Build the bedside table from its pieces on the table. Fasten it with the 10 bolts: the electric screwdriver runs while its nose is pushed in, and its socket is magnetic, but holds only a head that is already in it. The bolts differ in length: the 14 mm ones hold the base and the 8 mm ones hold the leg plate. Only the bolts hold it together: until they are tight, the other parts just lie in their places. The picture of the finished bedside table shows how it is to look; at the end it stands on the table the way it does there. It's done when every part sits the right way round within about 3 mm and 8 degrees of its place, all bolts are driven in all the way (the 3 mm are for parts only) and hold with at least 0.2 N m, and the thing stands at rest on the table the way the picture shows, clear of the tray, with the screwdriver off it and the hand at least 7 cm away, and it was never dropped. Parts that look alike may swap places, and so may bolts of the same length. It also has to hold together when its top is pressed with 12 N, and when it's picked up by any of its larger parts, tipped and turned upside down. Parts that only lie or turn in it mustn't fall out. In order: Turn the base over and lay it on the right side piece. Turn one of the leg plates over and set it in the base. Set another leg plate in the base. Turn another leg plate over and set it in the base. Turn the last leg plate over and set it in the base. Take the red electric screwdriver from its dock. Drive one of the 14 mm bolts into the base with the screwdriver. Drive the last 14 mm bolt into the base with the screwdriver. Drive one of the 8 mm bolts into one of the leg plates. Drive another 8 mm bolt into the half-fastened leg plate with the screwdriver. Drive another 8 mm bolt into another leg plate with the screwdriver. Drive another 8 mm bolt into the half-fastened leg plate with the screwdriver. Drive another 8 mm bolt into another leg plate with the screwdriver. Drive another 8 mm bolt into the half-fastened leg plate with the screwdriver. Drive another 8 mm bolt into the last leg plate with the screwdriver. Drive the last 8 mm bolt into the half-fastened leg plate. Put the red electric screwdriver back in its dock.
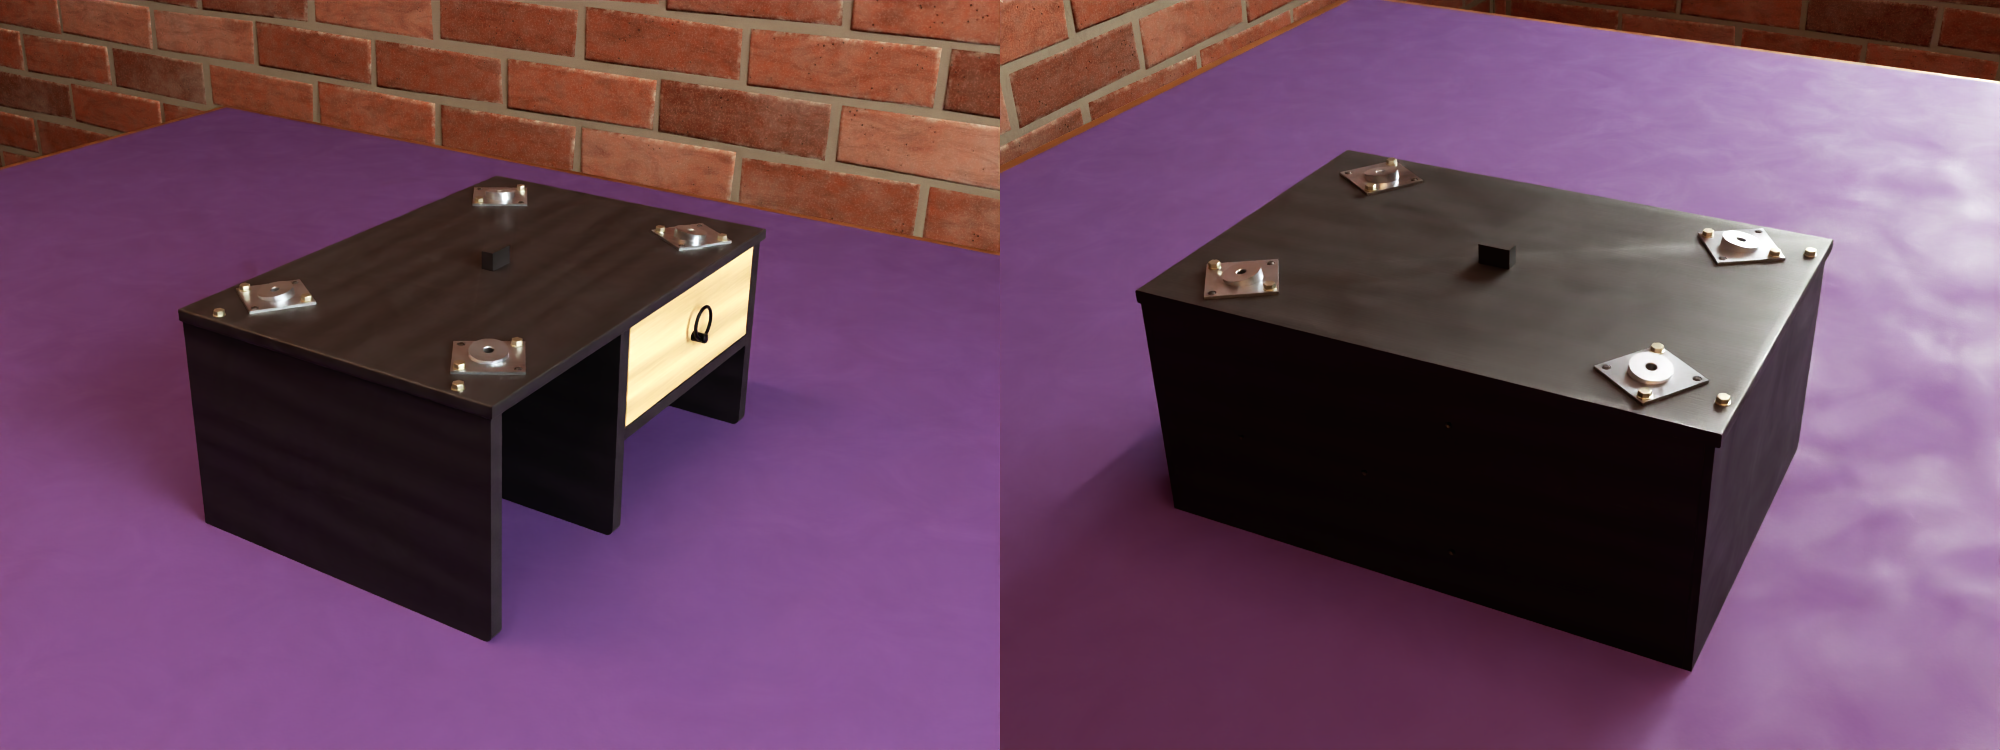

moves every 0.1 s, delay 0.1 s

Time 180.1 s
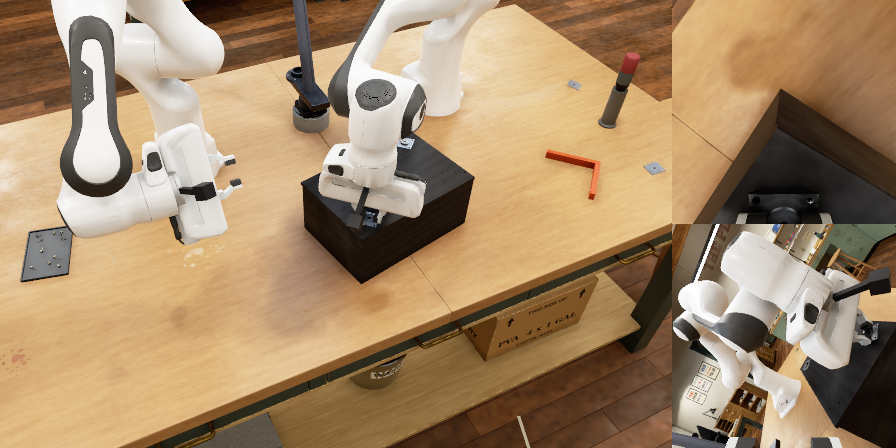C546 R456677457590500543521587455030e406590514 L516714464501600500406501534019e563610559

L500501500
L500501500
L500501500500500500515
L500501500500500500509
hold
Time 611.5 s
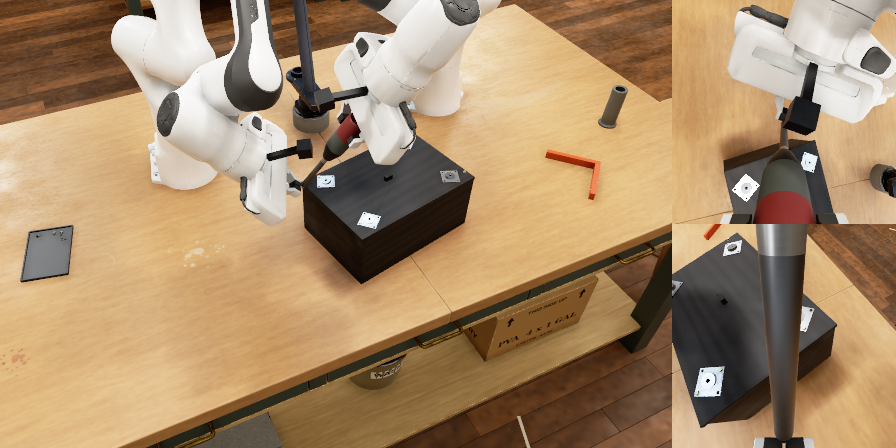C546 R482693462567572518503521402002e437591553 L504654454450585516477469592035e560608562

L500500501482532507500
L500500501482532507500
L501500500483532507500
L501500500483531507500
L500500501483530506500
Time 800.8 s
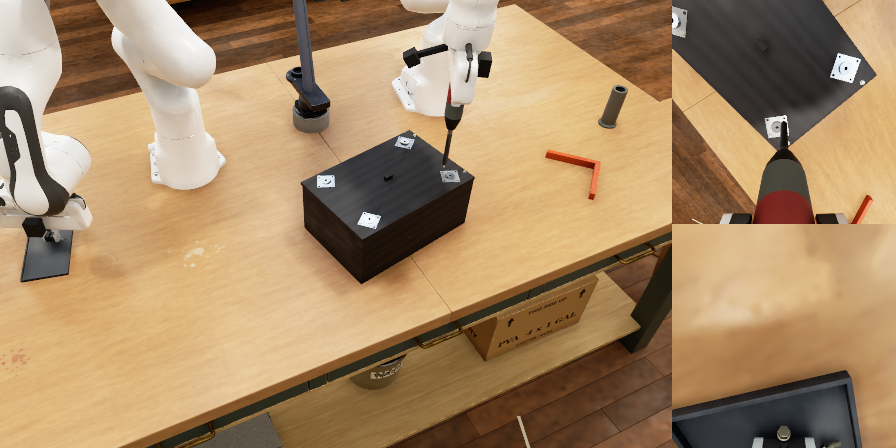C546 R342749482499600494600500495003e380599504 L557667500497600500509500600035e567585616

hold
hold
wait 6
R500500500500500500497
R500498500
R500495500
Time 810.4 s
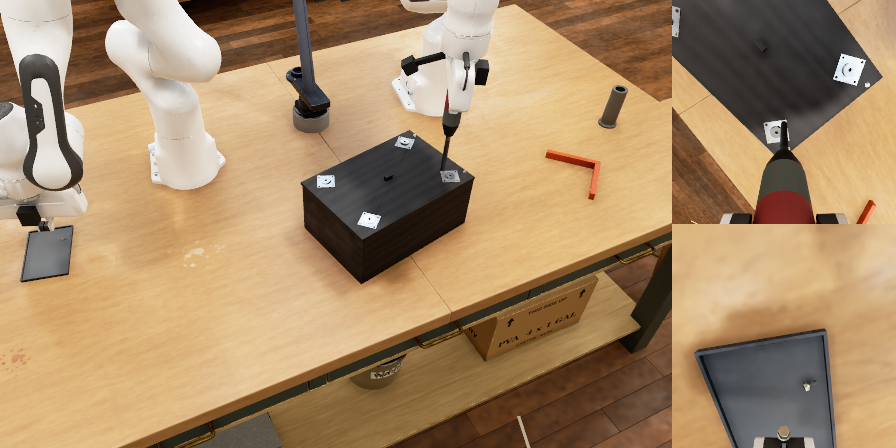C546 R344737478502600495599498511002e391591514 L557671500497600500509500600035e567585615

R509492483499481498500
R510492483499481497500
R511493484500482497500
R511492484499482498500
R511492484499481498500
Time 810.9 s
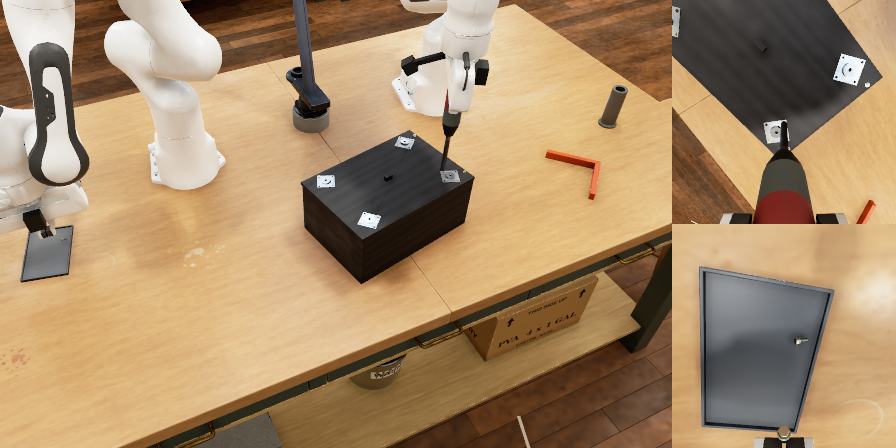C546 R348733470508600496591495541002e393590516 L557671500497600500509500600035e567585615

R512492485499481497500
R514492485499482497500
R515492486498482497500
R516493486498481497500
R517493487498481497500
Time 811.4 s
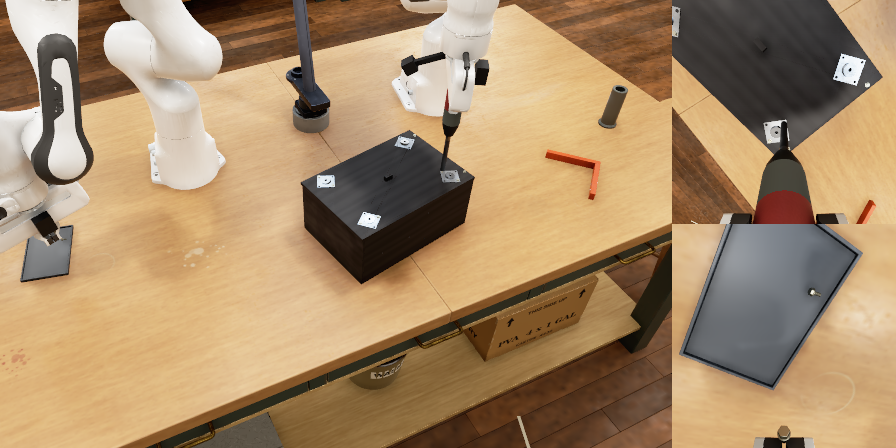C546 R355729462513599497572492569002e395589519 L557671500497600500509500600035e567585615

R518493488498482497500
R519493488498482497500
R520494489498482497500
R521494489497481497500
R522493490497482497500
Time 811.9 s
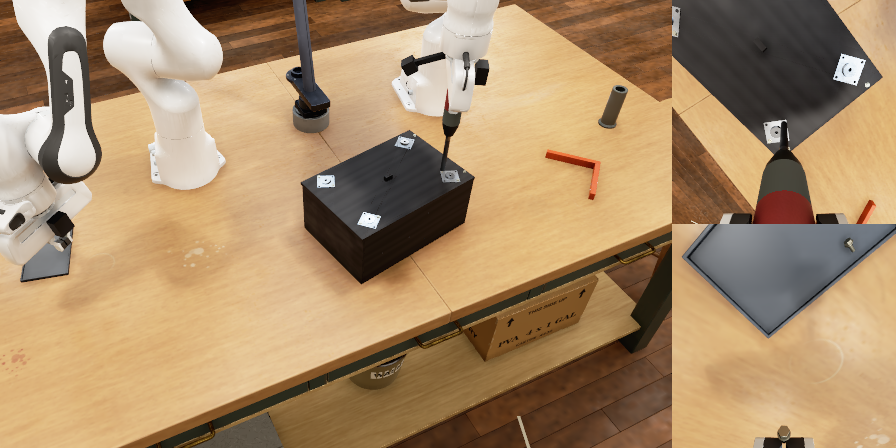C546 R366726455519598500540492591002e398588520 L557671500497600500509500600035e567585615

R522492491497482497500
R523492491497482497500
R523492492497482496500
R524493492497482496500
R524493493496482496500
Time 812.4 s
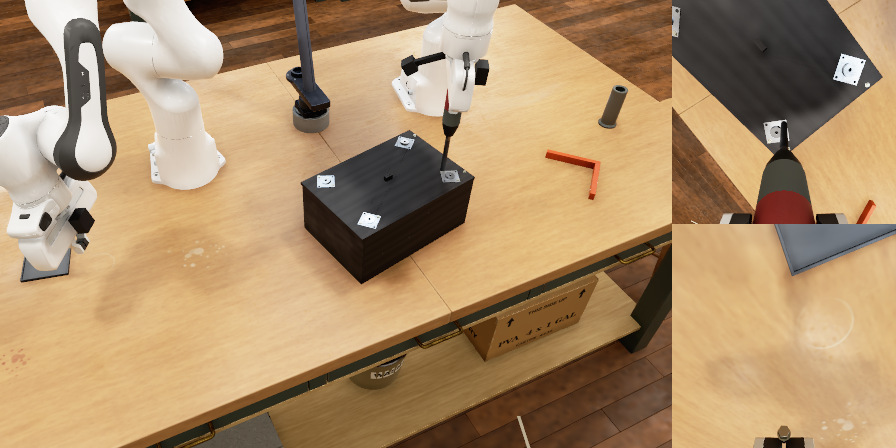C546 R377722451524597501511496599002e400587523 L557671500497600500509500600035e567585615

R525493494496482497500
R524492495496482496500
R525493495496482496500
R524493494495482496500
R525493495495482496500
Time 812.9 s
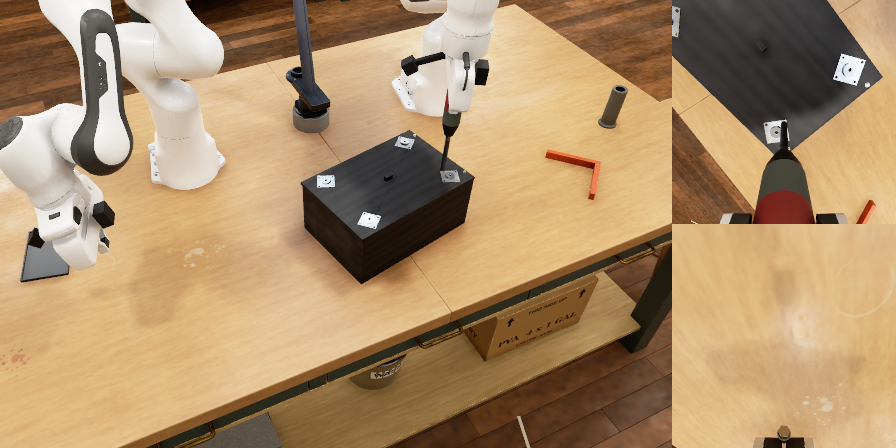C546 R391718448530595503474505597002e403586525 L557671500497600500509500600035e567585615

R525492495495482496500
R524492497495482496500
R524492498495483496500
R525493498495483496500
R525494499494482496500
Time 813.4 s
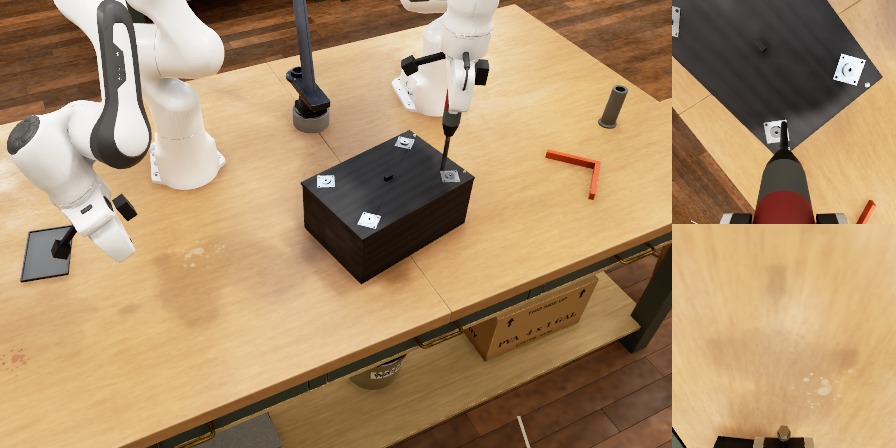C546 R404714446535594505446516582002e405586528 L557671500497600500509500600035e567585615

R525494500494482495500
R523492500494483495500
R523492501494483496500
R523492502494483496500 L500500500
R524493502494483495500 L500503500
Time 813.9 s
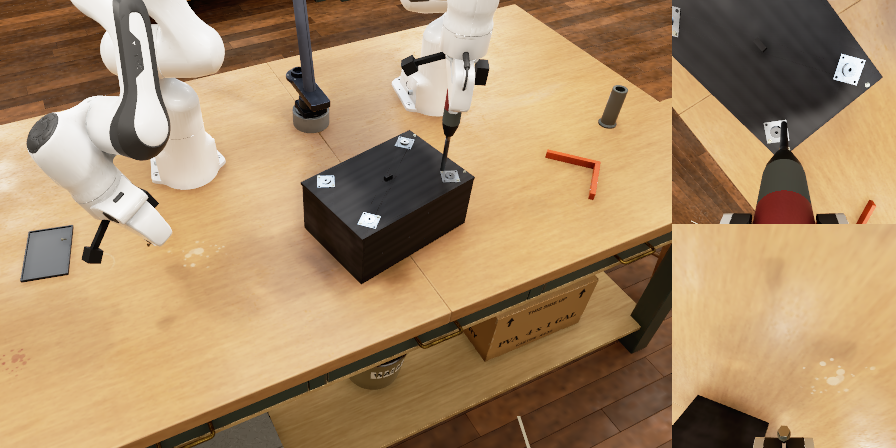C546 R416710446540591507424529558002e407585531 L557671500497600500509500600035e567585615

R524493502493483495500 L500504500
R524493503493483495500 L500504500
R523492504493484495500 L500504500
R522492504493484495500 L500505500
R522492505492484495500 L500505500
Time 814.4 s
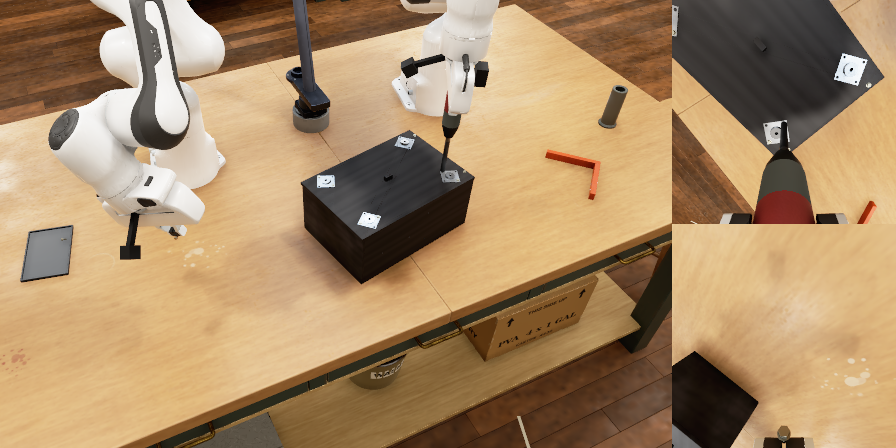C546 R428706448546589509414542528002e407585535 L557672500497600500509500600035e567585614

R522493506492483495500
R521493506492484495500
R520493505492484495500
R520492505492484495500
R519492506492484495500
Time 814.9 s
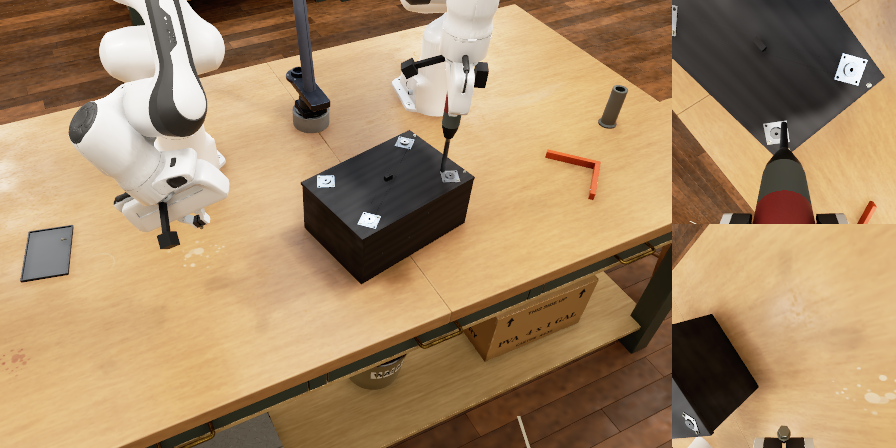C546 R440703450550586510414551494002e408585538 L557673500497600500509500600035e567585614

R518492507491484495500 L500505501
R517493507491484495500
R517493507491484495500
R517492506491485495500
R517492506491485495500 L500504500
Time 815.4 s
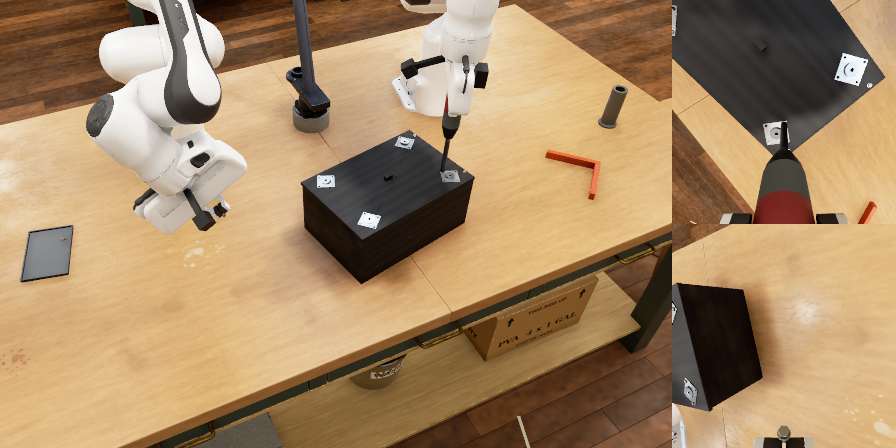C546 R448699454554583512424554465002e407584541 L557673500497600500509500600035e567585614

R517493506491485494500
R516493505491485494500
R516492505490485494500
R517492505490485495500 L500505500
R517492505490485494500
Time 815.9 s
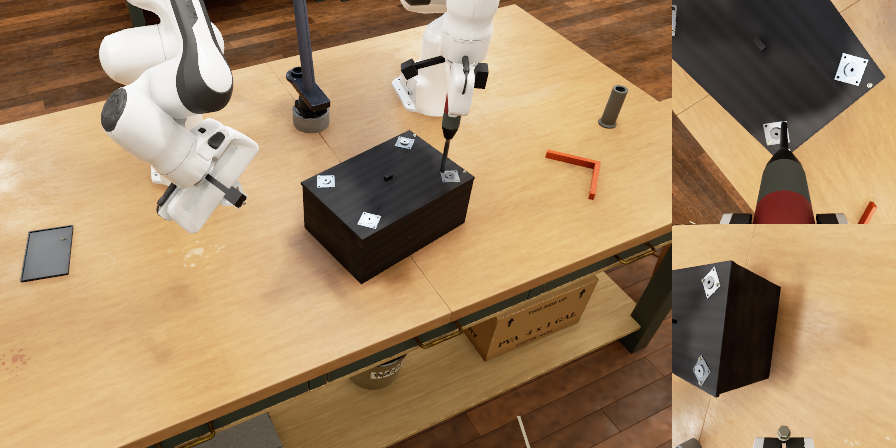C546 R458695457559579513446552434002e406585544 L557673500497600500509500600035e567585614

R516493504490485494500
R516493503490486494500
R516493503490486494500
R516492503489486494500 L500503501
R516492503489486494500
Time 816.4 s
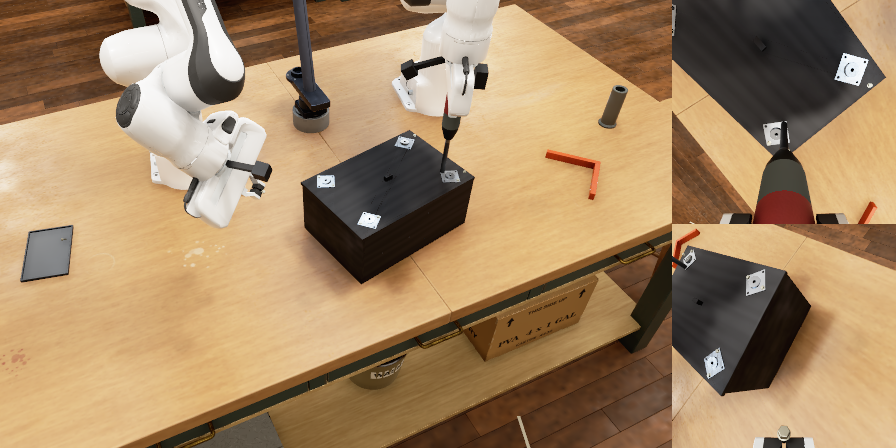C546 R465691459563576515469543415002e406585545 L557673500497600500509500600035e567585614

R516493503489486494500
R519497504490486494500
R523501505490486494500
R524507505492489495500
R521511504495494497500
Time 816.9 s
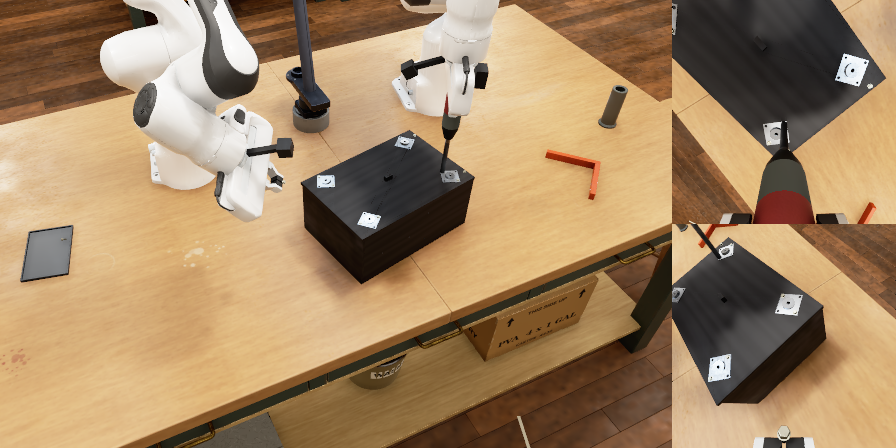C546 R475689461567573518497526404002e406585543 L557673500497600500509500600035e567585614

R515512503498498499500
R509508503
R504504502
hold
hold
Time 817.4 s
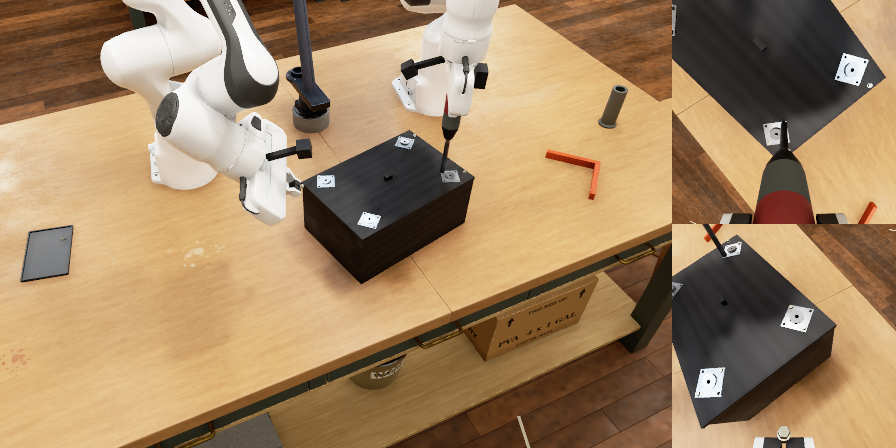C546 R482693462567572518503522402002e409585539 L557673500497600500509500600035e567585614

hold
hold
R500500499
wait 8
L500502501
L500499501
L500493500
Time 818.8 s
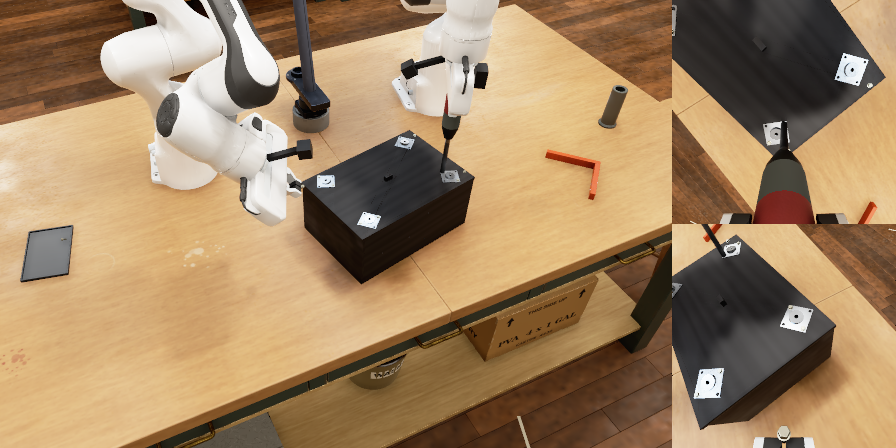C546 R482693462567572518503522402002e410585538 L557673500497600500509500600035e567585614

L499487499500499501500
L492478492501496503500
L484475483502492505500
L477479476504488506500
L474484472504486507500
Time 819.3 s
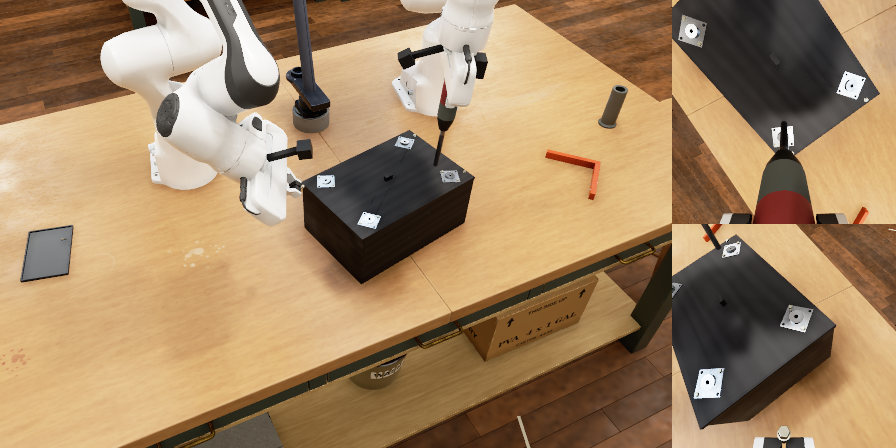C546 R482693462567572518503522402002e410585538 L551664494491600502498498600035e567585610

L472485471505485508500
L471484470505485509500
L472484469505485509500
L472485469506485508500
L472485470506486508500
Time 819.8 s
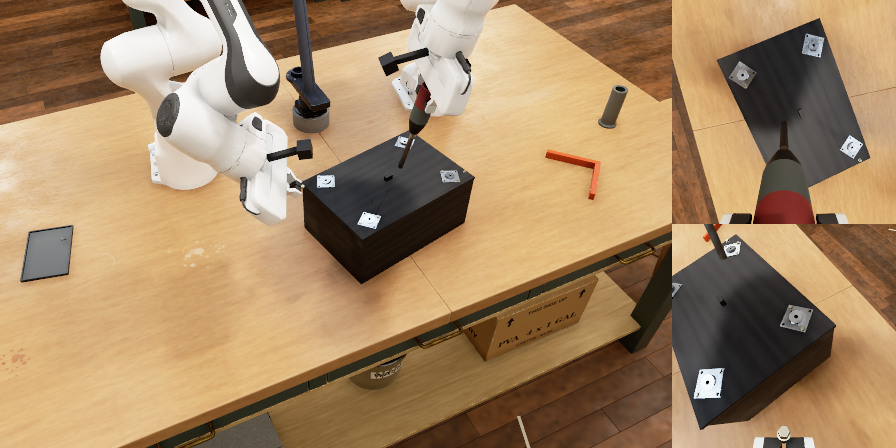C546 R482693462567572518503522402002e410585538 L538657480477597507474487596035e568588596

L471484470507486508500
L471484470507486508500
L471485470508486507500
L471484471508486507500
L471484471509486507500
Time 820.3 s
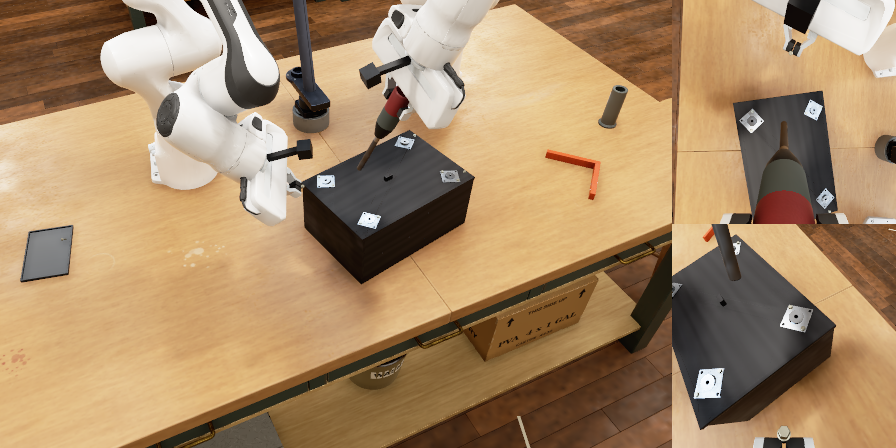C546 R482693462567572518503522402002e410585538 L521648463461591512451468581035e567598574

L471486471509487507500
L471492473508488507500
L476502483505492505500
L483510493503496503500
L490511499
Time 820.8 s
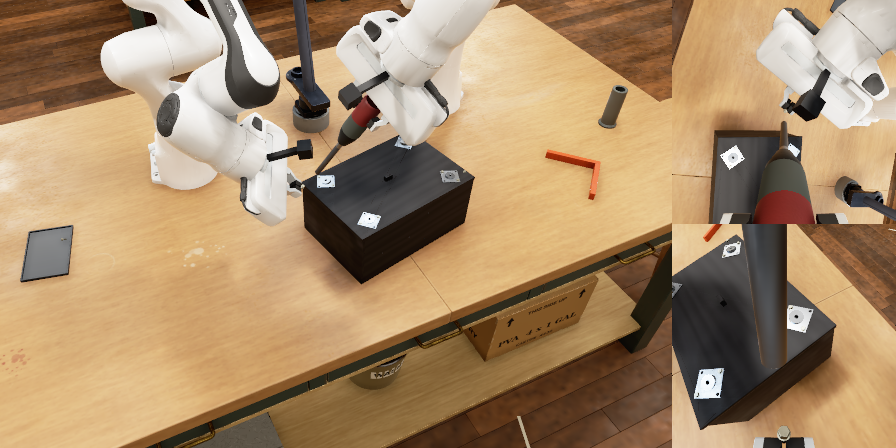C546 R482693462567572518503522402002e410585538 L509646453451586515441455567035e564609560

L494508501
hold
hold
hold
hold
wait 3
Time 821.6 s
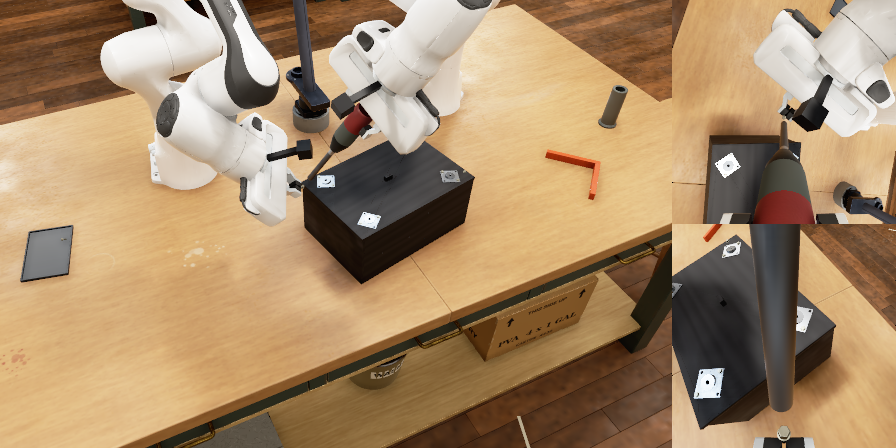C546 R482693462567572518503522402002e410585538 L507649453451586515441454567035e563609561

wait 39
L500500500
L498502500
L495508501e493499502
L491513502
L492512502e490498504
hold
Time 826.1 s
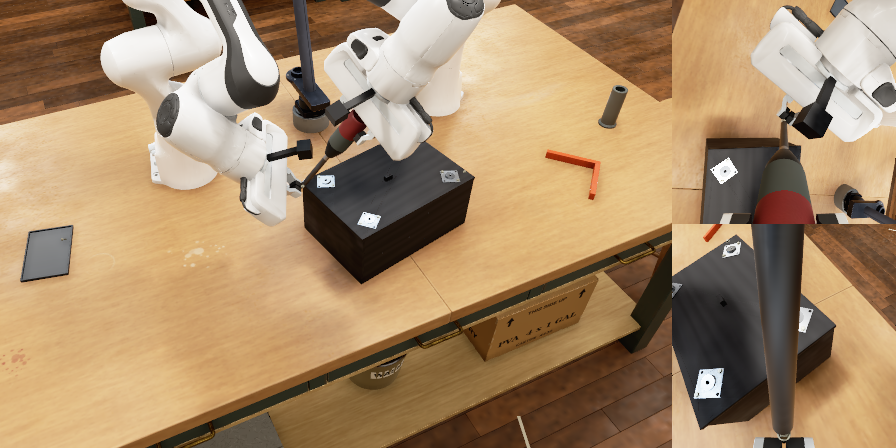C546 R482693462567572518503522402002e410585538 L505653454450585515441454567035e561609561

hold
hold
L500500500
hold
hold
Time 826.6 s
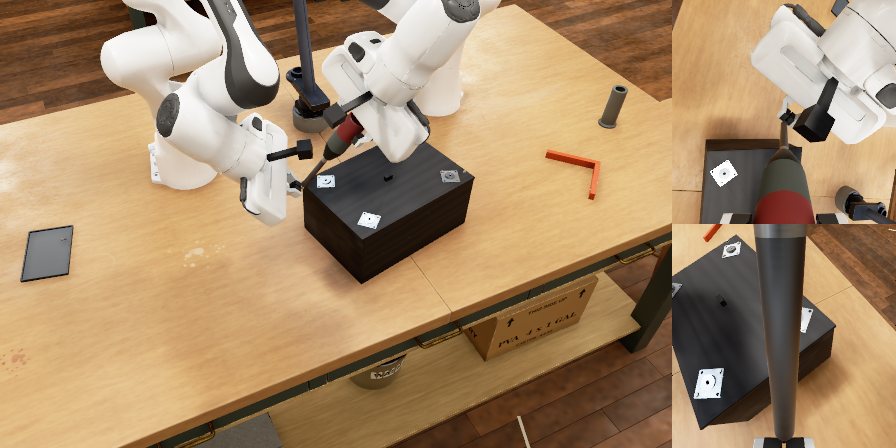C546 R482693462567572518503522402002e410585538 L504654454451586515441454567035e560608562

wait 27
L499501501
L499503501499501500500
L498502501496507502500
R500499500 L499501501492514503500
L499501501488522505500
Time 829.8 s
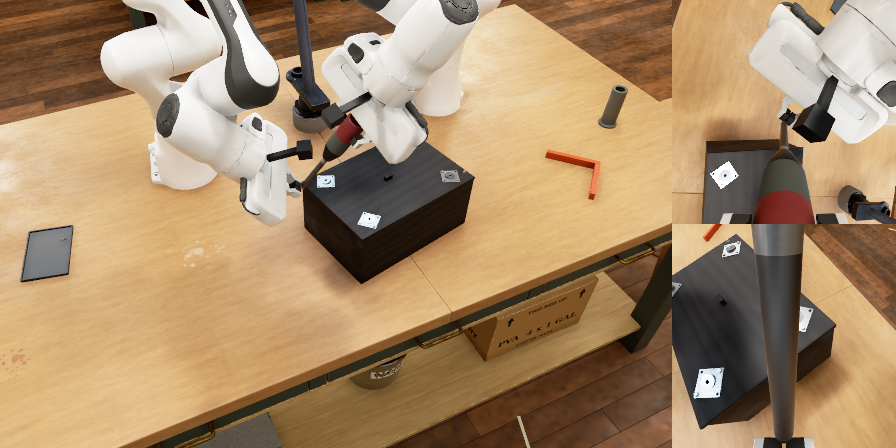C546 R482694462567572518503522402002e410585538 L504654454451586515447456572035e560608562

L499501501484528506500
L500501501482532507500
L499500501482532507500
L499500501482532507500
L499501501482532507500
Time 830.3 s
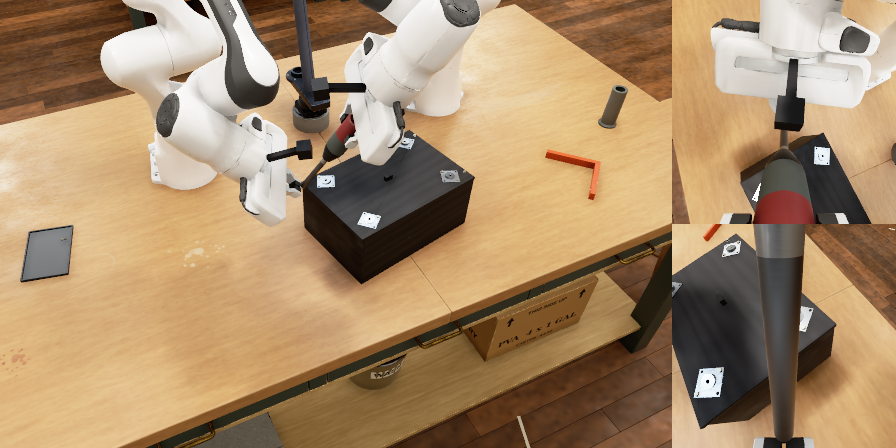C546 R482694462567572518503522402002e410585538 L504654454450585516492476597035e562608561

L499501501482532507500
L499501501482532507500
L499500501483530506500
L501499500484528506500
L501500500486525506500
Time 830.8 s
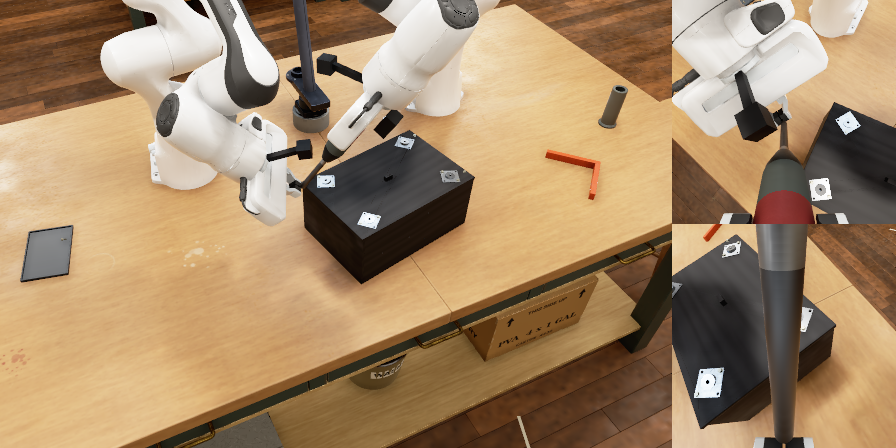C546 R482693462567572518503522402002e410585538 L503655455451585518553513584035e564609560

L501500500488521505500
R500500500500499500500 L500500500492515503500
L499499500495510502500
L500500500497505502500
hold
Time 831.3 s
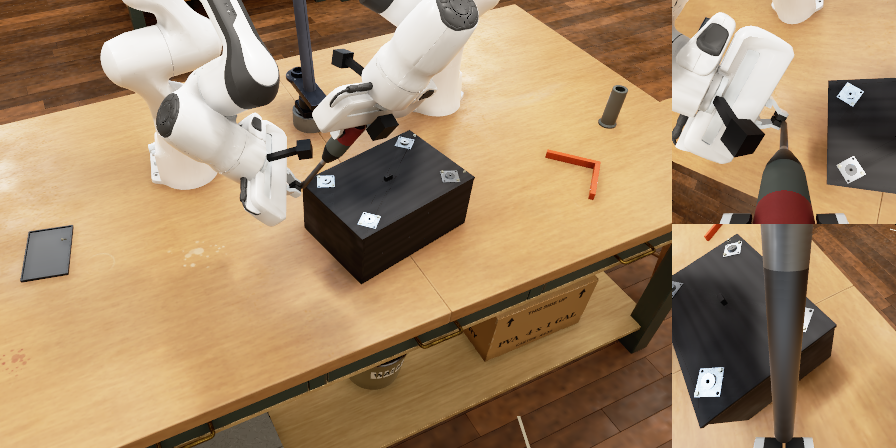C546 R482693462567572518504522402002e410585538 L504655455451585520574529560035e565610559

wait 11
L500499500500500500500
hold
hold
hold
hold
hold
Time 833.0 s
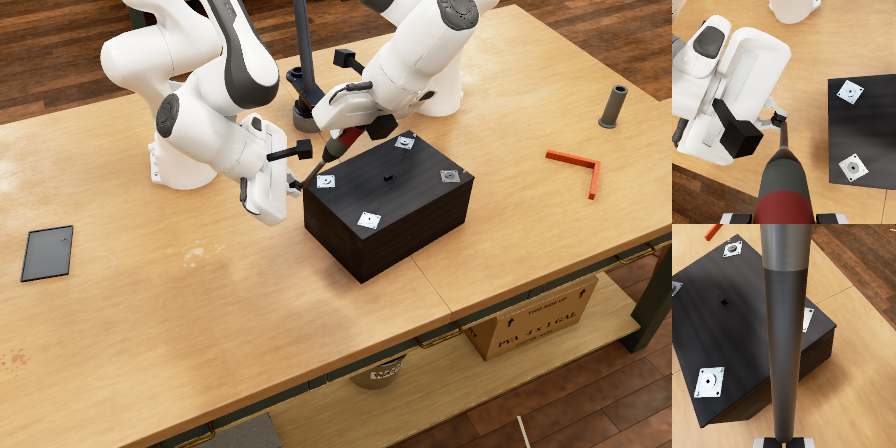C546 R482693462567572519504522402002e410585538 L504655455451585519574530560035e565610559

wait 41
R500500501500500500515
R500500501500500500511
hold
hold
hold
hold
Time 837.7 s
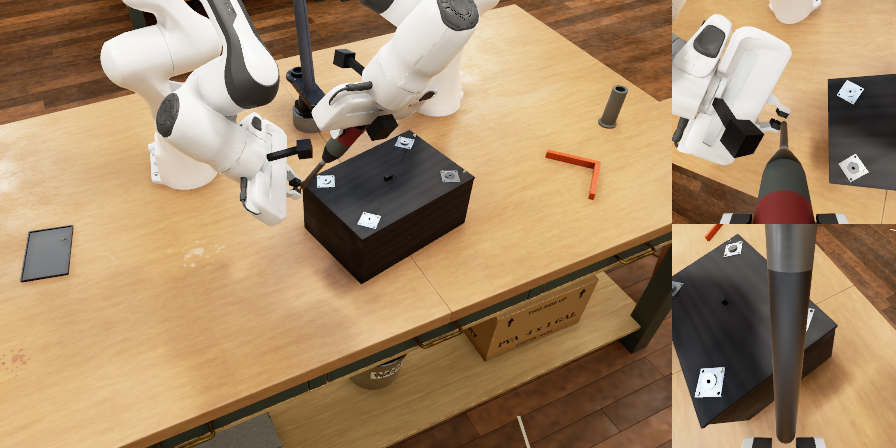C546 R482693462567572519504522402013e410585538 L504655455451585519574530560035e565610559

hold
R498498499
R493496498
R484494497499500501500
R475495496498499502500
R464501494497498504500 L502497501
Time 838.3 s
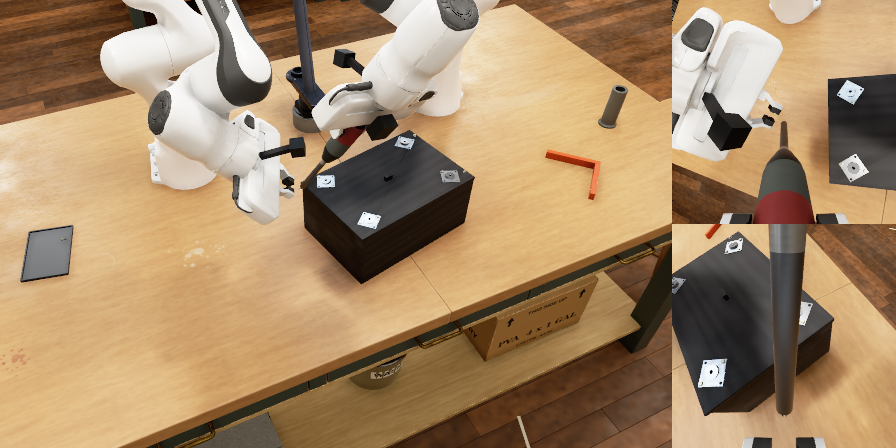C546 R476691461566573518504520402013e407584541 L504655455451585519574530560035e565610559

R455510492495496507500e498500506 L505496504501498499500
R451515489494495508500 L510497513501496497500
R450518487494495509503 L514499523502493494500
R450520484495495509500 L519501534502490491500
R451519483495495509500 L522502541503488489500
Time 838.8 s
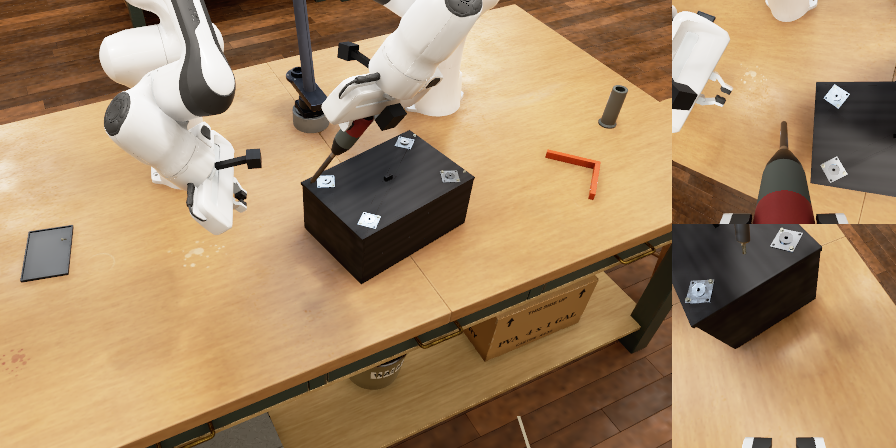C546 R451699455555582515510512401013e406585540 L509655464455588517570522568035e566601570

R450517483495496508500 L524503544503487489500
R449516484495496508495 L524504545503486489500
R448515486495496508500 L525505545502486489500
R447515488495496508500 L524505545502486489500
R446515491496496508500 L523504546502487489500
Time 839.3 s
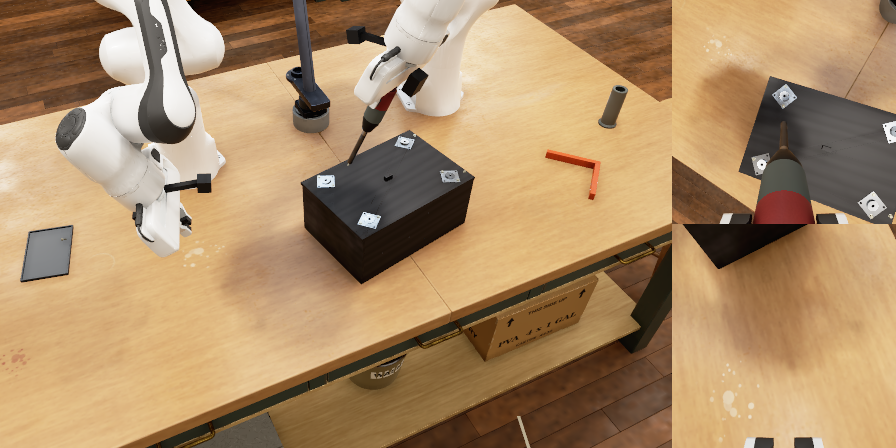C546 R425707448543590512517505402011e406585533 L522658487469595510553508585035e566588597

R446514494496496507500 L523502546501486489500
R445513498496496507500 L523501546500486490500
R444512500496497507500 L523501545500486490500e500497552
R444512503497497507500 L523502545500486490500
R445513505497496507500 L523504544500485490500
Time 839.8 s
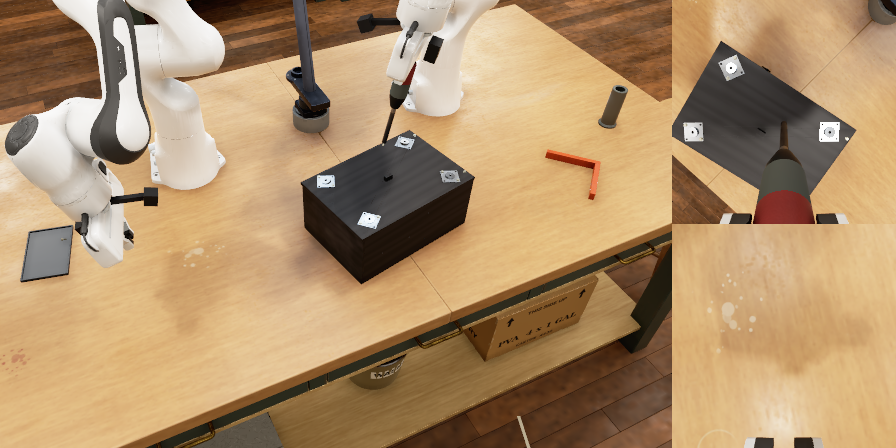C546 R399713447533594509523501403011e403586529 L533659508483598504532501595035e565585619

R446514509497496508500 L522506542499486491500
R447514513497496508500 L520508538499487492500
R448514517497497507500 L514512528499491494500
R450515520497496507500 L508515517500495496500
R453516524497496508500 L503513507501498498500
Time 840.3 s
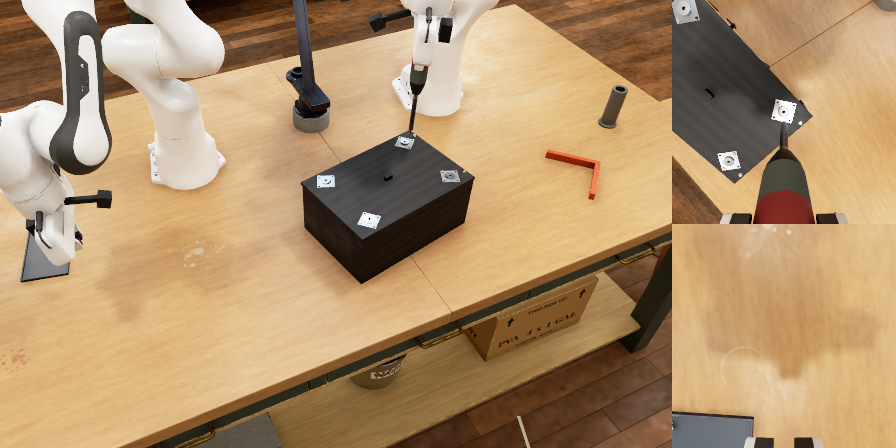C546 R369721454520598505531499405011e399587524 L543666528496600500510501600035e563589644

R456515528497496508500 L501506502
R460515534497495509500 L500502500
R465515539498495509500
R473517540498495508500
R479519536498496507500
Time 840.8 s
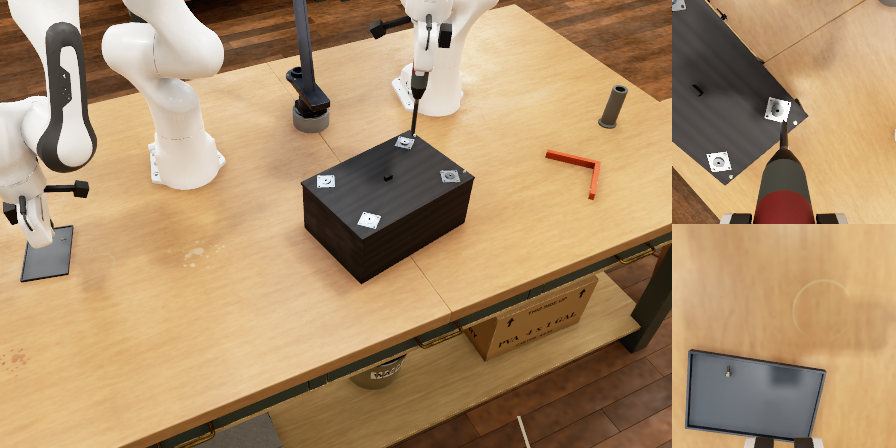C546 R351728470507600502539499408011e395588524 L543668528497600500509500600035e563589644

R485521527498497506500
R489521517
R495517508500500503500
R498511503
R500506500501500501500
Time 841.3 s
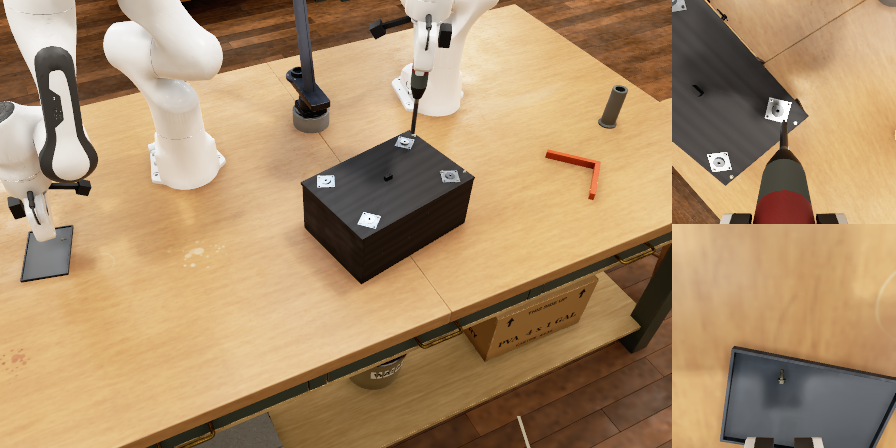C546 R345737480500600499542500409011e392591515 L543668528497600500509500600035e563589644

hold
hold
hold
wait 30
R500502500
R500508501500502500500
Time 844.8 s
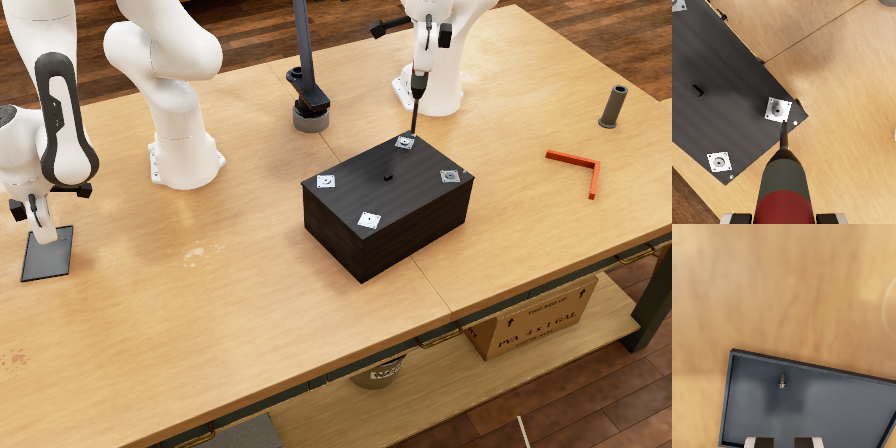C546 R345738480500600500542500409011e392591513 L543668528497600500509500600035e563589644

R501514502500503500500
R502518502500504500500
R504518502500504500500
R505515503500503500500
R503509502
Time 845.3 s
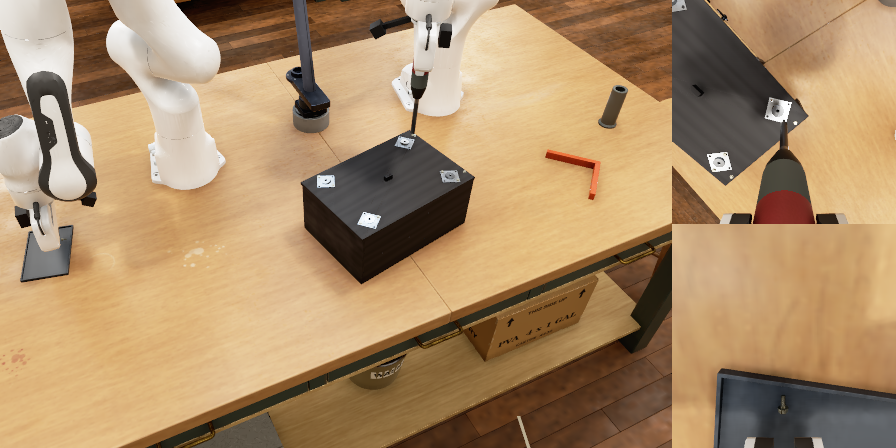C546 R346745481500600500538500407011e387596506 L543668528497600500509500600035e563589644

hold
hold
hold
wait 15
R500501500
R500502500
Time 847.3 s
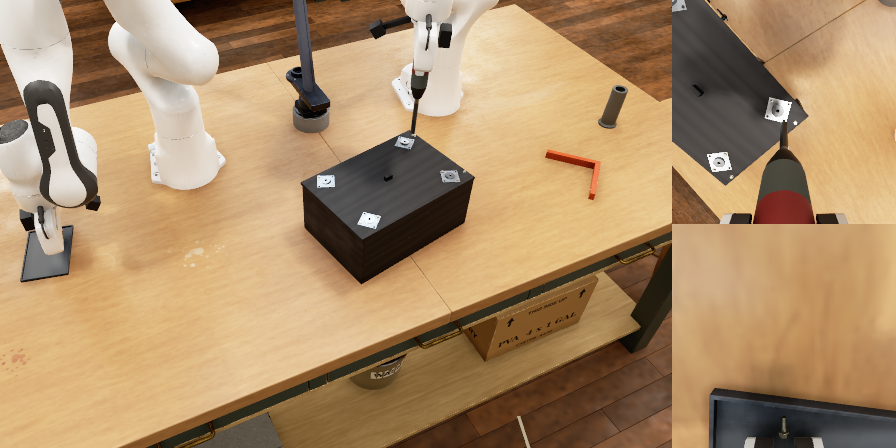C546 R346747481500600500537500407011e385597505 L543668528497600500509500600035e563589644

R500503501
R500503500
R501503500
R500503500
R500502500
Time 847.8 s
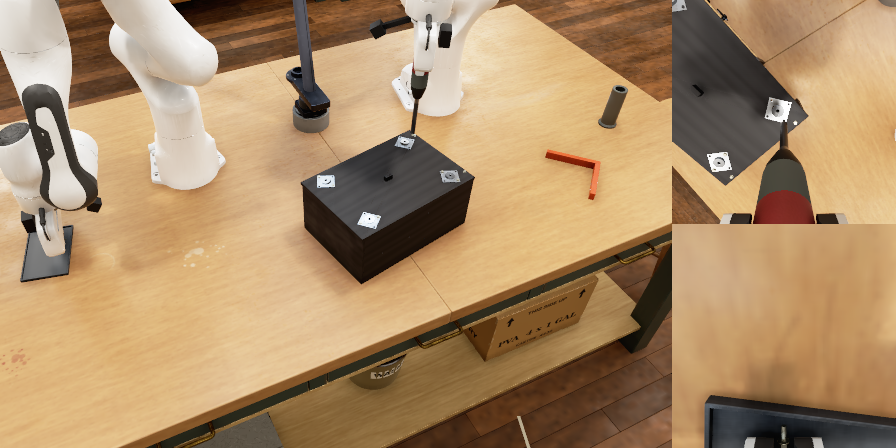C546 R347748481500600500537500407011e384598504 L543668528497600500509500600035e563589644

hold
hold
R500500500500500500497
hold
hold
hold
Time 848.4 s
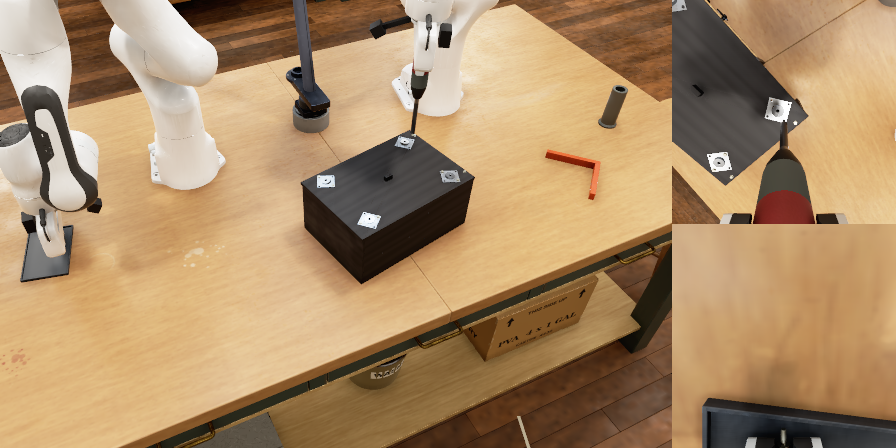C546 R347749481500600500537500407007e383598504 L543668528497600500509500600035e563589644

R500500500500500500497
hold
hold
hold
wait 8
R500498500
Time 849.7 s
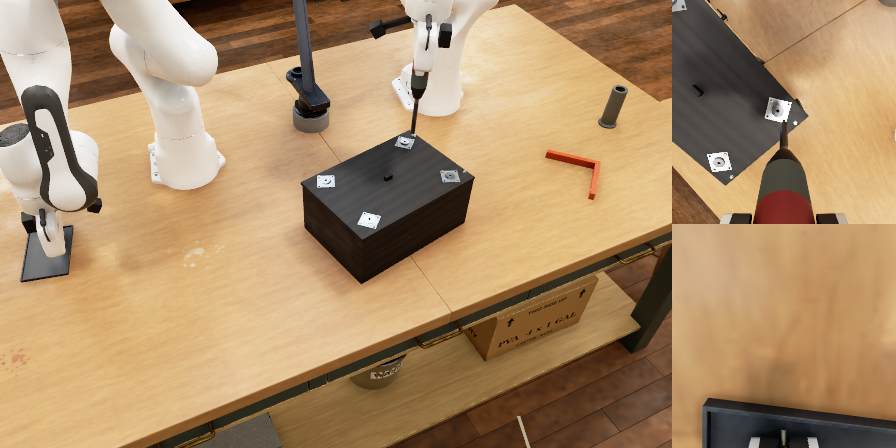C546 R347749481500600500537500407006e383598504 L543668528497600500509500600035e563589644

R499496500
R498494499
R496495498
R491499496
R490502495
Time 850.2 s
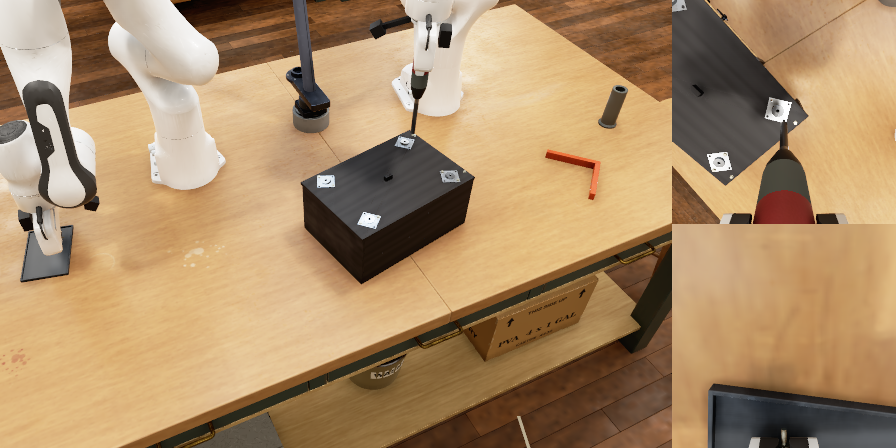C546 R345747481500600500537500407006e385597505 L543668528497600500509500600035e563589644

R494504497
R498503498
R499503500
R500502500
hold
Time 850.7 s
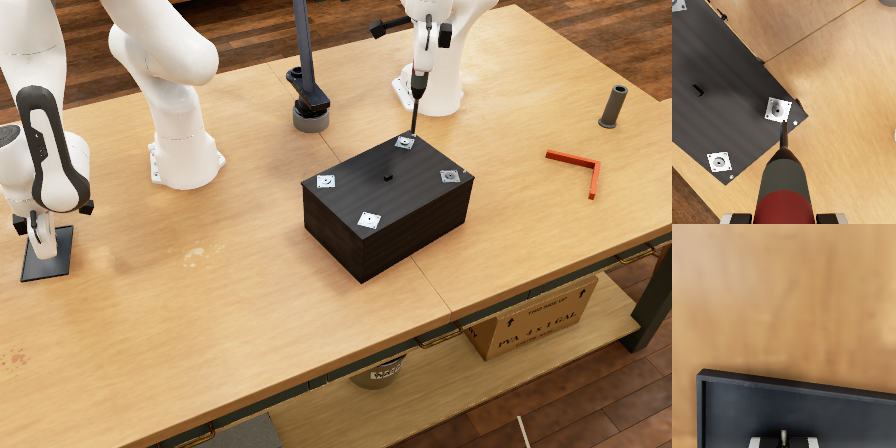C546 R343748479500600500537500407006e383599503 L543667528497600500509500600035e563589644

hold
R499500500
hold
hold
hold
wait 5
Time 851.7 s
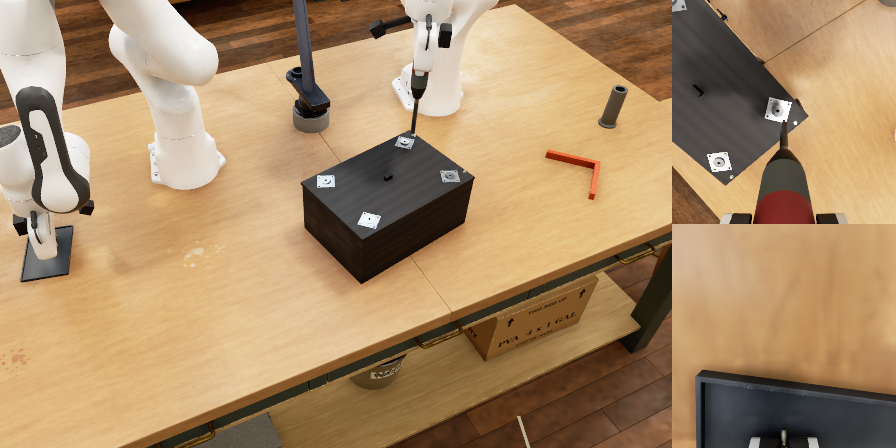C546 R343749479500600500537500407006e383599503 L543668528497600500509500600035e563589644

hold
hold
hold
hold
R500500500500500500504
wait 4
R500498500
R500495500
